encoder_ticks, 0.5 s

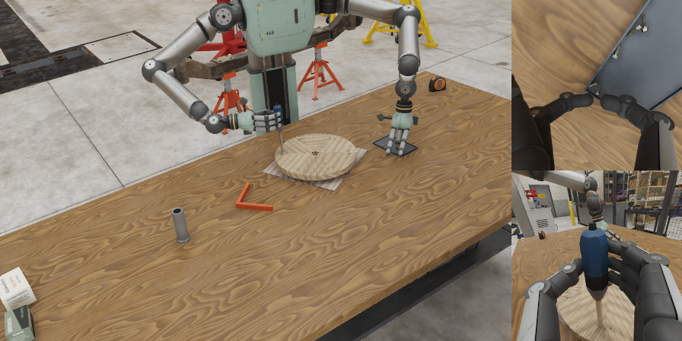R joints 20 68 -51 106 -7 44 139, 482 -153 957, 25 97 0, 97 -25 1, 25, tips 0 -23 145, 23 20 147, 0 19 146, -23 19 146. L joints 80 43 -101 76 -59 -2 80, 629 279 786, 16 -14 -98, -71 67 -21, 7, tips 0 13 128, 23 -101 131, 0 -12 130, -23 -102 129. Torso joints 724. Base. Camera 2112 -591 1801, -83 17 -53, 27 96 -11
2280,2822,1463,3258,1964,2546,3630,25,0,-23,145,23,20,147,0,19,146,-23,19,146,2955,2532,903,2911,1380,2026,2957,7,0,13,128,23,-101,131,0,-12,130,-23,-102,129,724,0,0,2048

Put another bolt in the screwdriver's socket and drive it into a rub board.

2278,2822,1460,3255,1961,2544,3627,10,0,9,130,23,2,140,0,1,140,-23,0,139,2955,2532,903,2910,1380,2027,2957,7,0,14,129,23,-103,128,0,-12,130,-23,-102,130,724,0,0,2048
